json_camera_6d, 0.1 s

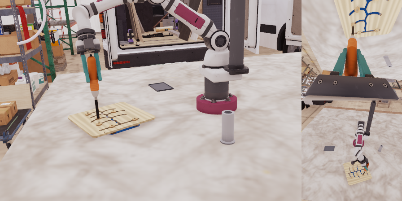R -202 -78 1053, 19 98 -9, 94 -16 31, 31. Camera 443, -6 -95 -31
{"arm": {"position": [-0.202, -0.078, 1.053], "rotation": [-0.285, 0.148, 0.947, 0.939, -0.157, 0.307], "gripper": 0.031}}

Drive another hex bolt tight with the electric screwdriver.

{"arm": {"position": [-0.202, -0.078, 1.053], "rotation": [-0.286, 0.148, 0.947, 0.939, -0.156, 0.307], "gripper": 0.000}}
